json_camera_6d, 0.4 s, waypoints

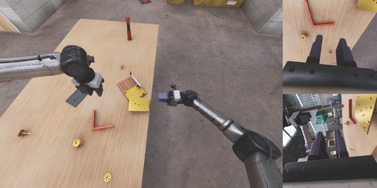R 109 21 648, -100 -3 1, -1 50 86, 22. L -203 -12 490, 0 51 86, 99 10 -6, 32. Base. Head 8 60. Camera 711, 0 -50 -87
{"right": {"position": [0.109, 0.021, 0.648], "rotation": [0.034, -0.864, 0.503, -0.006, 0.503, 0.864], "gripper": 0.022}, "left": {"position": [-0.203, -0.012, 0.490], "rotation": [0.113, -0.857, 0.502, 0.994, 0.098, -0.057], "gripper": 0.032}, "base": [0.000, 0.000, 0.000], "head": [0.145, 1.045]}

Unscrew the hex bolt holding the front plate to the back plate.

{"right": {"position": [0.085, 0.047, 0.695], "rotation": [0.041, -0.864, 0.502, 0.002, 0.502, 0.865], "gripper": 0.022}, "left": {"position": [-0.202, -0.012, 0.489], "rotation": [0.113, -0.857, 0.502, 0.994, 0.098, -0.057], "gripper": 0.032}, "base": [0.000, 0.000, 0.000], "head": [0.145, 1.045]}
